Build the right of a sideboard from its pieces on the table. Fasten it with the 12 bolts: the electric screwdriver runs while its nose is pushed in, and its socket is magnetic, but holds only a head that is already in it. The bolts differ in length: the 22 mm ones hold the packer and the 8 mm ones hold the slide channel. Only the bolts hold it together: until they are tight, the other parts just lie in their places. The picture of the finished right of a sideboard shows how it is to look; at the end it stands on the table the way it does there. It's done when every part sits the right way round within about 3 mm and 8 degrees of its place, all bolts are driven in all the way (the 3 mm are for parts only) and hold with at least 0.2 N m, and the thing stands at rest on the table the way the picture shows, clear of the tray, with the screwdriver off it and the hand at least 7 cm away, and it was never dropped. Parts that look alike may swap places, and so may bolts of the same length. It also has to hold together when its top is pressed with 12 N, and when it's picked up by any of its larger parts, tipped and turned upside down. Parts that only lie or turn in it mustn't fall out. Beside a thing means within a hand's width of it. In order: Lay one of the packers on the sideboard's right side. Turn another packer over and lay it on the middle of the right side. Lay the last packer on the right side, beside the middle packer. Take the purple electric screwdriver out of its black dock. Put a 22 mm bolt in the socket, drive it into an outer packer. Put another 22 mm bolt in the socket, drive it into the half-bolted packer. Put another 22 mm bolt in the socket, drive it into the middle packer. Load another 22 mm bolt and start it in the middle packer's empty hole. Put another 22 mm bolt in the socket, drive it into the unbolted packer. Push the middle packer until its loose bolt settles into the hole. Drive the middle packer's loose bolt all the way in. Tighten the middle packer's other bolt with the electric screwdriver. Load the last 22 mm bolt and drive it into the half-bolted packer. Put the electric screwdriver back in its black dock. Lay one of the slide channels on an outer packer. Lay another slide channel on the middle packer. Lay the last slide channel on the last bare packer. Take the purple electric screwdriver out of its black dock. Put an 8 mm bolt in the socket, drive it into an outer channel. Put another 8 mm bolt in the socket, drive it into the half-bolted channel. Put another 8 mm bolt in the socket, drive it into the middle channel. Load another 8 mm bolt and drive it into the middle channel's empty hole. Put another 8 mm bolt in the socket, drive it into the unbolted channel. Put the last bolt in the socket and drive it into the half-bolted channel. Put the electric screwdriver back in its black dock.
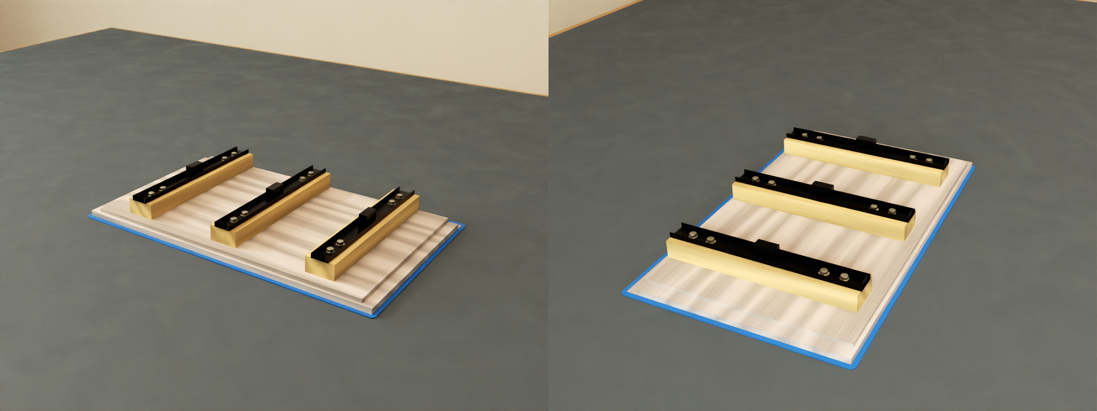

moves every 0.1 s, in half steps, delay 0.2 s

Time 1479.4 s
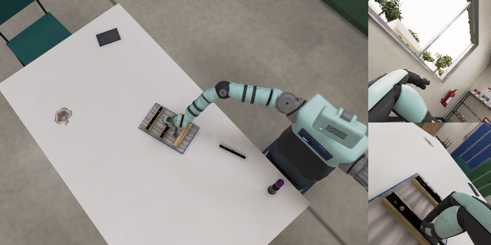C570 R452966416500600500415500552000t513536603i514544605m506538555e527882433 L737936206409489461460513591081t513510603i518411604m504410605e727942307

R497512502
R498512504t501501500i501497499m500499501
Rt501496501i500502500m499499503
Rt500492501i499506500m499499506
Rt500492501i499507500m500500506
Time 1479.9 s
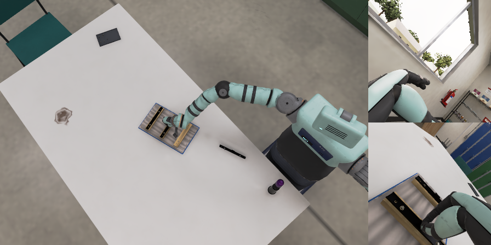C570 R452966416500600500415500552000t513536603i514544605m506537556e527882433 L737936206409489461460513591081t513510603i518411604m504410605e727942307

Rm500500504
hold
R502496499
R503492501
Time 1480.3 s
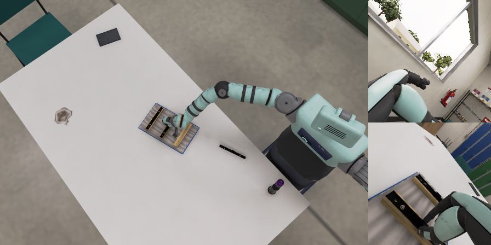C570 R451968416500600500415500552003t513528604i514551605m506537562e527882433 L736935206409490461460513591081t513510603i518411604m504410605e727942307

hold
hold
R501496502
hold
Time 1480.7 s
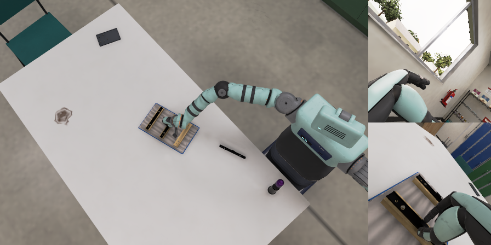C570 R451967416500600500415500552004t513527604i513551605m505537562e527882433 L737935206409490461460513591081t513510603i518411604m504410605e727942307

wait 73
R501486502t500497500i499503500
R501452502
R503430501
R503454501
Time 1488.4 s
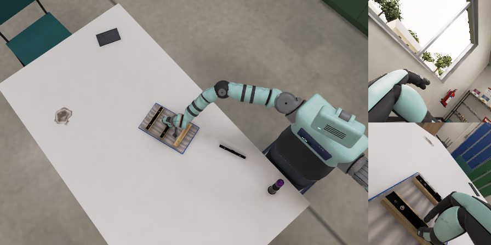C570 R451964416500600500415500552006t513526604i513552605m505537562e527879435 L737935206409490461460513591081t513510603i518411604m504410605e727942307

hold
R500498500
hold
hold
